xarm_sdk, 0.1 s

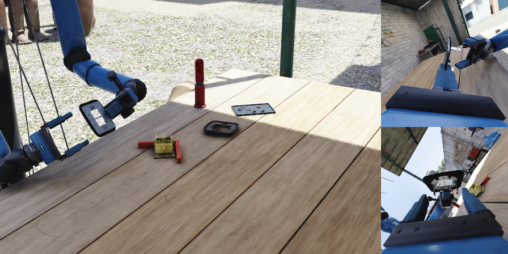R 480 -166 140, 48 80 35, 63 -4 -78, 82. L 516 -67 158, 29 -96 1, -76 -23 -61, 4. Base. Camera 1519 -1168 740, -50 77 -39, 84 54 -2
right.set_servo_cartesian([480.3, -166.2, 139.6, -65.9, -31.5, -44.2])
right.set_gripper_position(742)
left.set_servo_cartesian([516.0, -67.1, 158.5, -89.3, -52.4, -164.0])
left.set_gripper_position(32)
base.move(0.0, 0.0, 0.0)

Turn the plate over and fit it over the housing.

right.set_servo_cartesian([483.5, -158.8, 141.8, -66.6, -39.2, -43.3])
left.set_servo_cartesian([525.0, -44.9, 153.4, -91.5, -45.9, -158.8])
left.set_gripper_position(0)
base.move(0.0, -0.2, 0.0)
